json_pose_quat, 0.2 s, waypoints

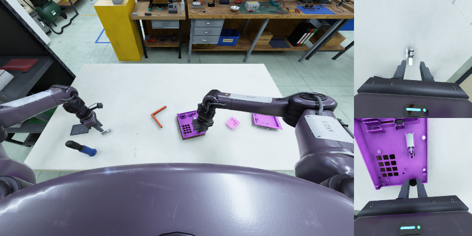R 426 -142 67, -1 0 -100, 23 -97 0, 18. L 440 483 76, -12 -10 -99, -85 -50 15, 37. Base. Head 0 60. Camera 123 2 752, 50 0 -87, 0 -100 0
{"right": {"position": [0.426, -0.142, 0.067], "rotation": [0.002, 0.993, 0.118, -0.003], "gripper": 0.018}, "left": {"position": [0.440, 0.483, 0.076], "rotation": [0.074, 0.866, -0.494, -0.026], "gripper": 0.037}, "base": [0.000, 0.000, 0.000], "head": [0.000, 1.048]}

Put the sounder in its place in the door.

{"right": {"position": [0.426, -0.142, 0.059], "gripper": 0.013}, "left": {"position": [0.440, 0.483, 0.075]}, "head": [0.000, 1.049]}
